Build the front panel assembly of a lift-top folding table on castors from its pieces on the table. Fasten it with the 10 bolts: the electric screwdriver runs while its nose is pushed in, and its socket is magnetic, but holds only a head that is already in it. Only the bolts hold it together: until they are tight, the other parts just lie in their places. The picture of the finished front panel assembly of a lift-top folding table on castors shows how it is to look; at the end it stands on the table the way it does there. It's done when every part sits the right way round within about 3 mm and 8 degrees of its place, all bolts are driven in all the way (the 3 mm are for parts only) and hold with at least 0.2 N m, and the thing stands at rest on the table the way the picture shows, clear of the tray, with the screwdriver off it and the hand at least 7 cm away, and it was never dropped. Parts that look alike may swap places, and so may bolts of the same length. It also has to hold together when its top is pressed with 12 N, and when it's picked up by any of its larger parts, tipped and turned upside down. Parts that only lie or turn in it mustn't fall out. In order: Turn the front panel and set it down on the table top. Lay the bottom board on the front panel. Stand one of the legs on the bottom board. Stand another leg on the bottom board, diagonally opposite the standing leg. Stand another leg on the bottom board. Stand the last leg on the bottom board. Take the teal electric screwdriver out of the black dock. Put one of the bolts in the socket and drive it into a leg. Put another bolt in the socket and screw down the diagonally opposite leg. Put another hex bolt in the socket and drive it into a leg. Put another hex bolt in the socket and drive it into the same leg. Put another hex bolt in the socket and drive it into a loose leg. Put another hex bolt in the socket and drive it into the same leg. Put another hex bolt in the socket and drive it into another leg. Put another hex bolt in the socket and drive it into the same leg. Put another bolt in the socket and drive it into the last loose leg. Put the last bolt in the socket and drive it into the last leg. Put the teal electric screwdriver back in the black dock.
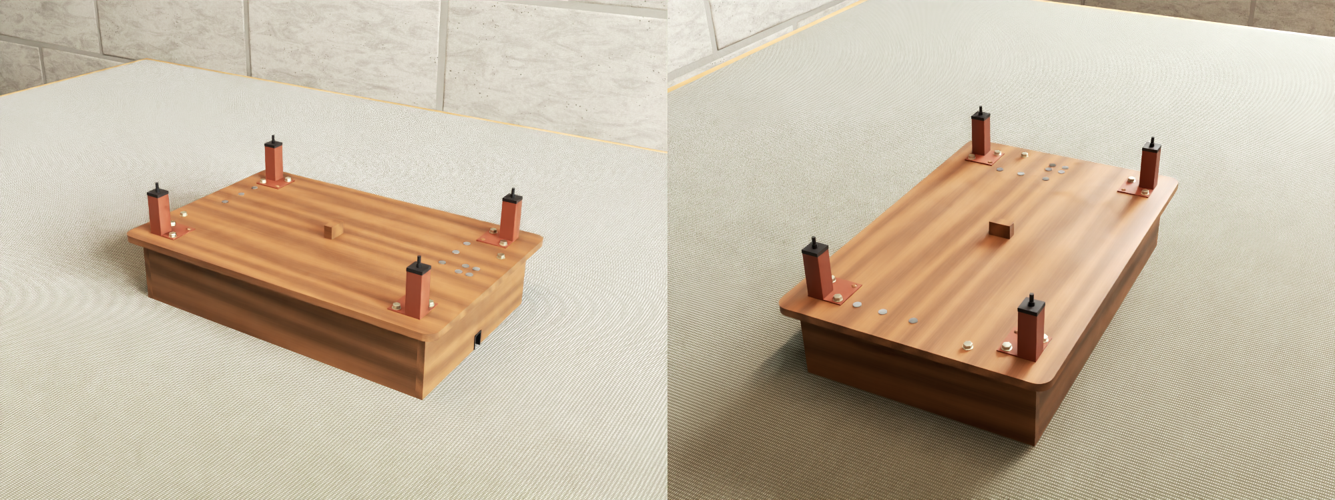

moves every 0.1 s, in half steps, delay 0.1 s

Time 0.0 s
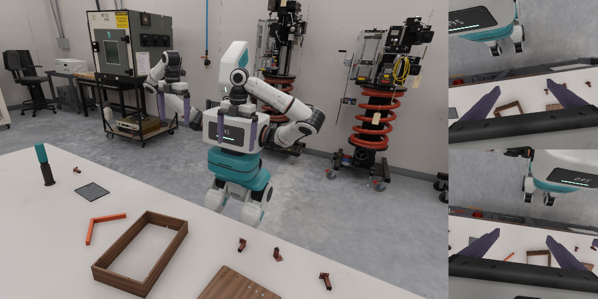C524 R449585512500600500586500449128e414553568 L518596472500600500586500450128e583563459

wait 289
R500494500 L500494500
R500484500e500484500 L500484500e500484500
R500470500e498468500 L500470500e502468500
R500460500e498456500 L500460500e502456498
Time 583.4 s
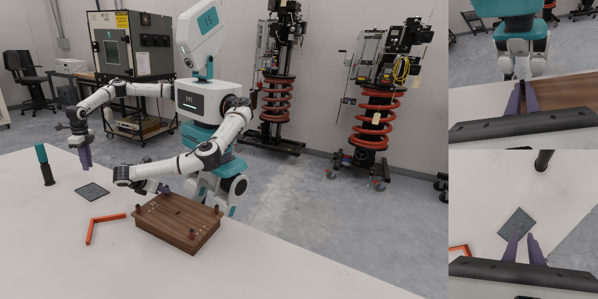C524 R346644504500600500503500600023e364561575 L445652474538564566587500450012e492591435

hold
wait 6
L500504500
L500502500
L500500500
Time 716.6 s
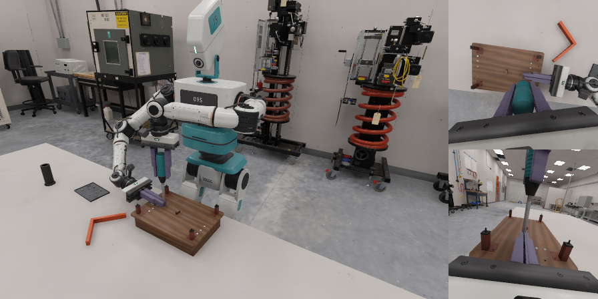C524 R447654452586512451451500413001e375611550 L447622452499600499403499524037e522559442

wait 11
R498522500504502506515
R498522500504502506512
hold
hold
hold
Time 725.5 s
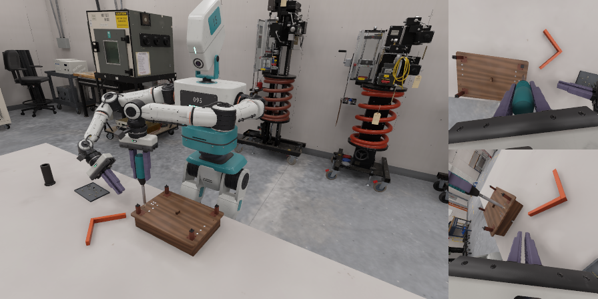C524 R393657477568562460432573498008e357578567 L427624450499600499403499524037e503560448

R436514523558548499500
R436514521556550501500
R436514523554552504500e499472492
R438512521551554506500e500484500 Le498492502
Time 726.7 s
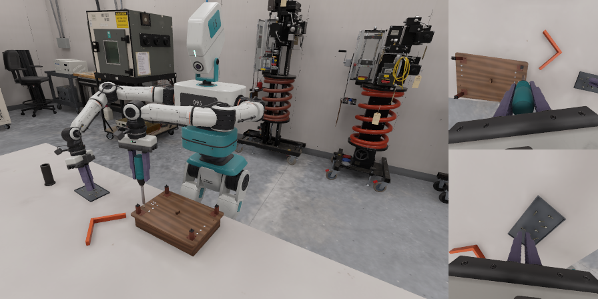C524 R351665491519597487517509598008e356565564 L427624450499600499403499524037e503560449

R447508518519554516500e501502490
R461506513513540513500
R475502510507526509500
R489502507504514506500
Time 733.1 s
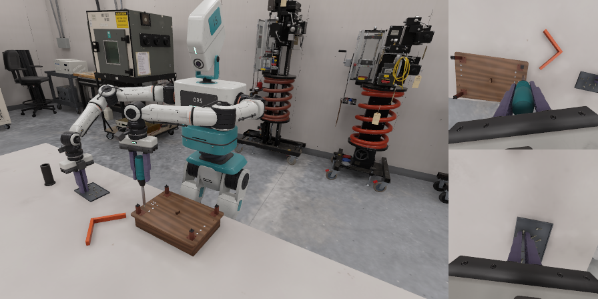C524 R340672496504600497554500584008e357568560 L427625450499600499403499524037e503559448

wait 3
R500504498500500500497
hold
L500504500
hold
R500504500500500498497
L498504500
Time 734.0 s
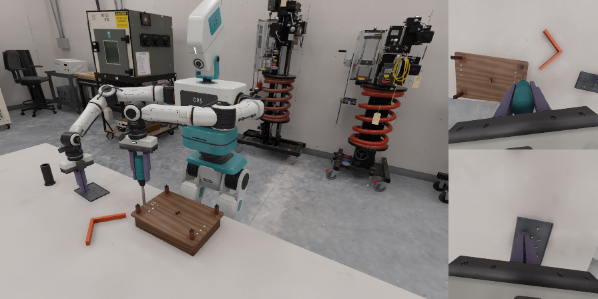C524 R340672496504600497554500584002e357568560 L427625450499600499403499524037e503559448

L496504502
R500504500500500500504 L496504502
L496504502
hold
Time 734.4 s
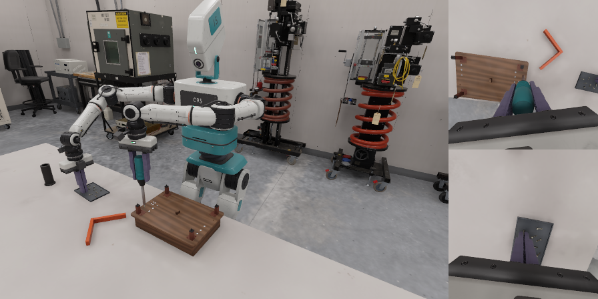C524 R340672495505600497554500584001e357568560 L427625450500600499403500524037e502559449

hold
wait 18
R502498500500498498500
R504490500498496498500 L496504502
R515484493494484495500 L496504504
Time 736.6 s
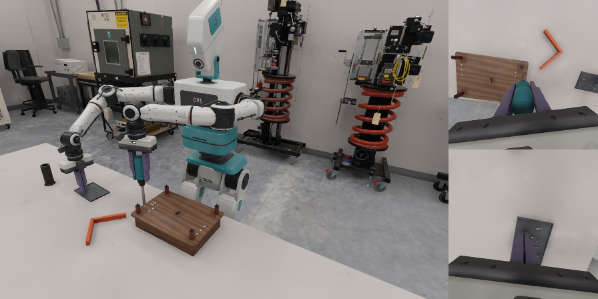C524 R340672495505600497553500585002e357568560 L427625450500600499403500524037e502559449

R531480487489468491500 L498504506
R547484484485452485500
R560486479478440482500 L498498504
R564490479474436482500 L498496504
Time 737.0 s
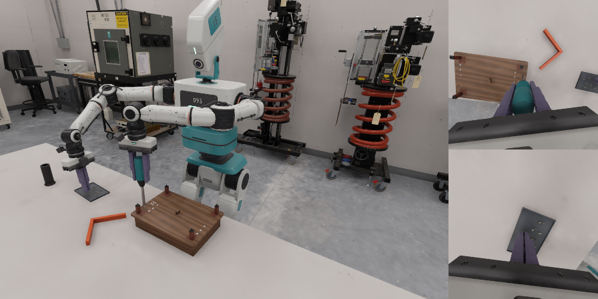C524 R347668493513599491533504594002e356568563 L427626451499600498403500524037e502560449

R564490477471436484500
R564490479467436485500
R564488479463436487500
R564488479461438489500
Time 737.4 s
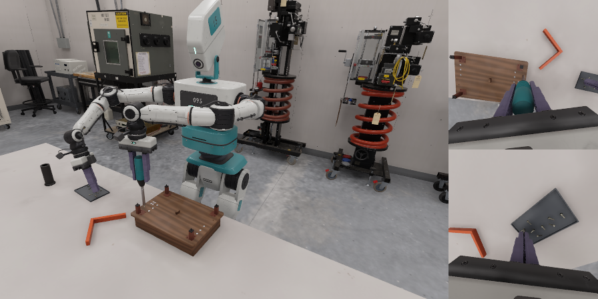C524 R361666488531593481487524596002e356571567 L426626451499600498403500524037e502559449

R564486477459440489500
R562486477455442492500
R560486479451444494500
R562486479447446494500e503520508
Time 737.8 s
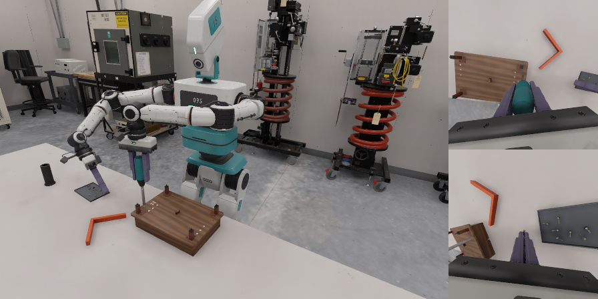C524 R375663483548583472450552569002e356576569 L426626451499600498403500524037e502559449

R562486479446448496500
R564486479444452499500
R564486479442454499500
R562486477440456501500
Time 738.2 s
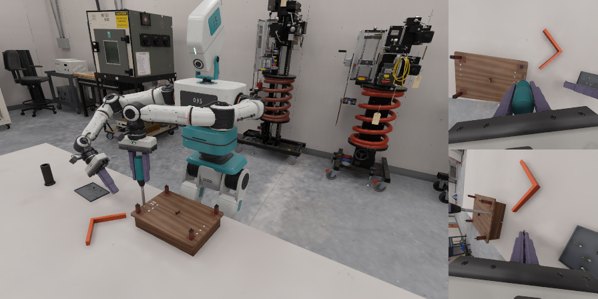C524 R388660479563568463433572519002e357582570 L426626451499600498403500524037e502559449

R562484477438460503500
R562484479436464503500
R562484479434466503500
R560484479432470504500
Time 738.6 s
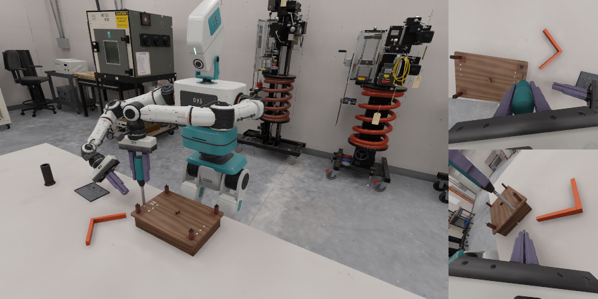C524 R403656473576548456435564459002e360593570 L426626451499600498403500524037e502559449

R560484479432472506500
R558484479430476508500
R559484481430480508500
R562486479438486505500
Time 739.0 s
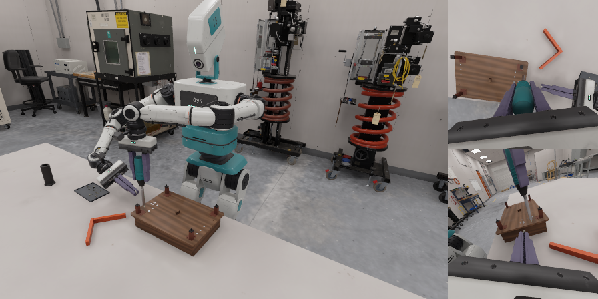C524 R416653468583528452445529422002e366604569 L426626451499600498403500524037e502559449

R566488475450490504500
R568492468468494505500e524528472
R571498462486498503500
R571502462496500500500
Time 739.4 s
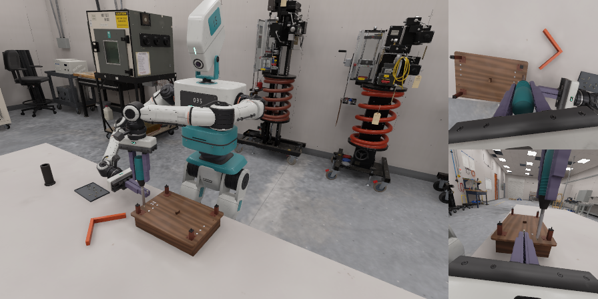C524 R429651463586515451450502413002e370611565 L426626451499600498403500524037e502559449

R567506466
R556510471
R542512476
R525512484
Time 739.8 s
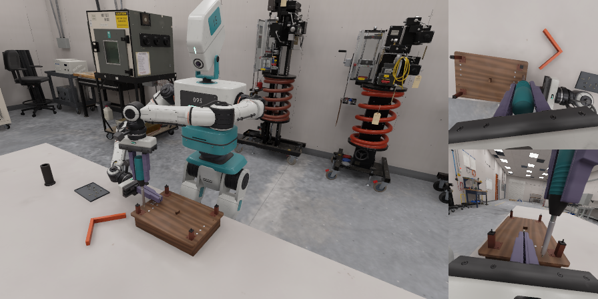C524 R443652455586515451450500413002e375615557 L426626451499600498403500524037e502559449

R511514493
R504516500
R502516502
R502522502
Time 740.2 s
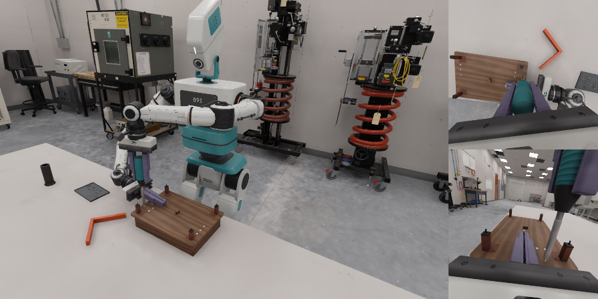C524 R447654453586514451450500413002e378617555 L426626451499600498403500524037e502559449

R502524502
R502526502
hold
hold
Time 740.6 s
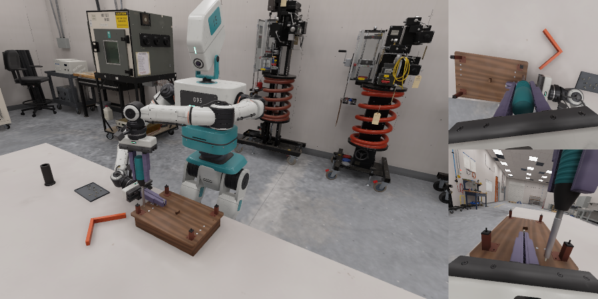C524 R447654453586511450450500413002e379618555 L426626451499600498403500524037e502559449

hold
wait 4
L502498500
L502500498
L502504498
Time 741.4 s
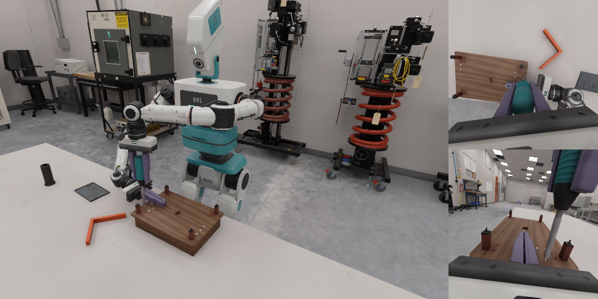C524 R447654453586511450450500413002e379618555 L427626451499600498403500524037e502559449

L502508498
L502510498
L502508498
L500512500
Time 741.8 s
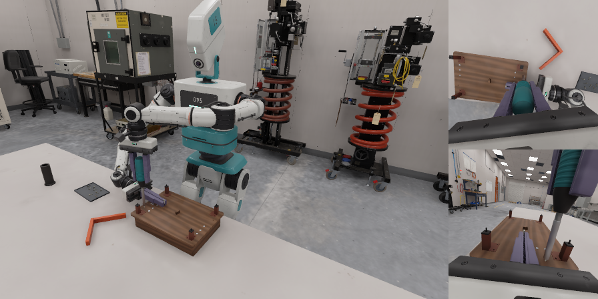C524 R447654453586512450450500413002e379618555 L427627451499600498403499524037e503560449

L500514500
hold
L500510500
hold
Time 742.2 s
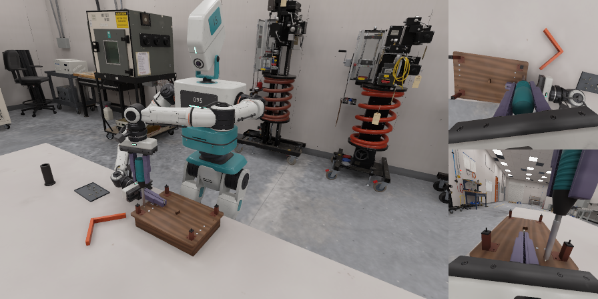C524 R447654453586511450450500413002e379618555 L427627451499600498403500524037e502560449

hold
hold
hold
R502526502
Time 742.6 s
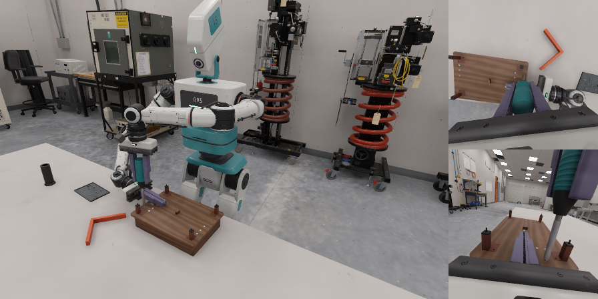C524 R447654452586511450450500413002e379618555 L427628451499600497403500524037e502560449

L500510500
hold
hold
L500510502
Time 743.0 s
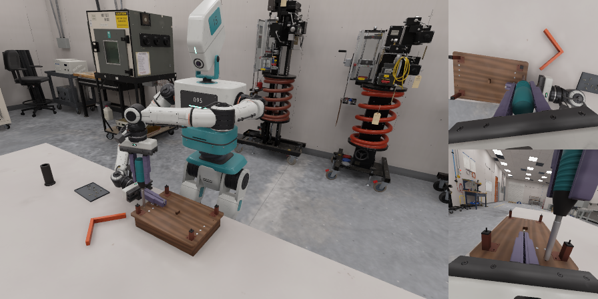C524 R447654452586511450450500413002e379618555 L427628451499600498403500524037e503560449

hold
hold
L500510500
hold
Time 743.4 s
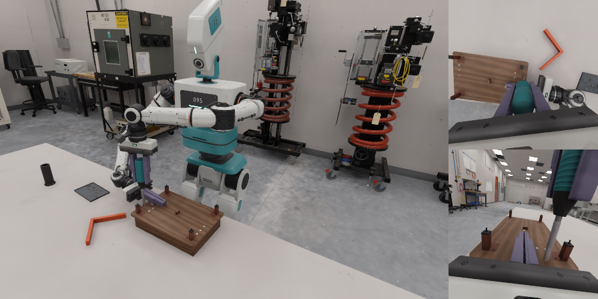C524 R447654452586511450450500413002e379618555 L427628451499600497403500524037e503560449

hold
hold
L500512500
hold
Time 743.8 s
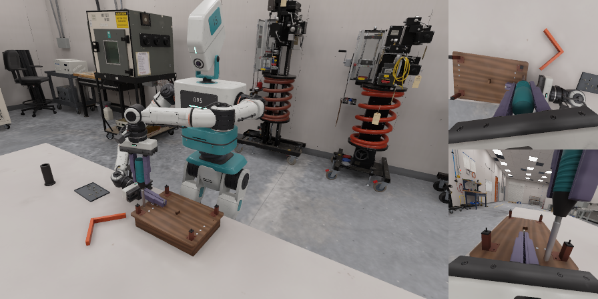C524 R447654452586512450450500413002e379618555 L427628451499600498403500524037e503561449

hold
L500510502
hold
hold
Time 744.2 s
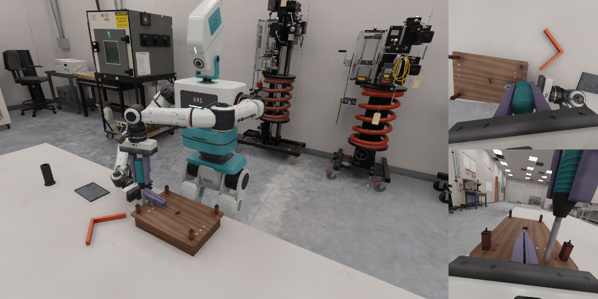C524 R447654452586512450450500413002e379618555 L427628451499600497403500524037e502561449

L500510500
hold
L500512500
hold
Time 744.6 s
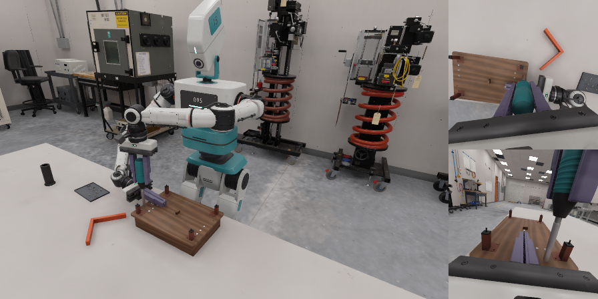C524 R447654452586512450450500413002e379618555 L427628451499600498403500524037e502561449

hold
hold
hold
hold
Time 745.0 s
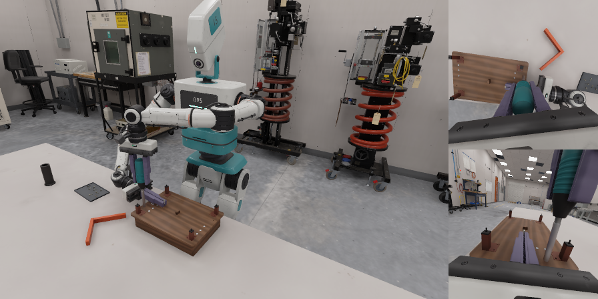C524 R447654452586511450450500413002e379618555 L427628451499600498403500524037e503561449

hold
hold
L500512502
hold
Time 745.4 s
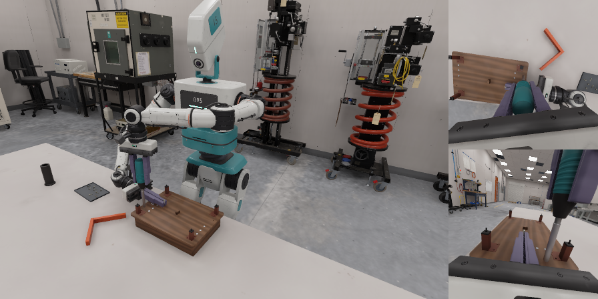C524 R447654452586511450450500413002e379618555 L427629451499600498403500524037e502561449

hold
L500510500
hold
hold
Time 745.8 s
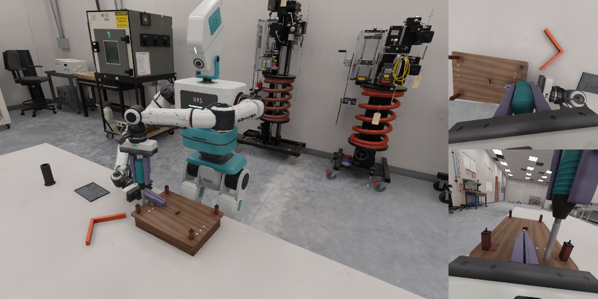C524 R447654452586512450450500413002e379618555 L427629450499600498403499524037e503561449

hold
hold
hold
hold
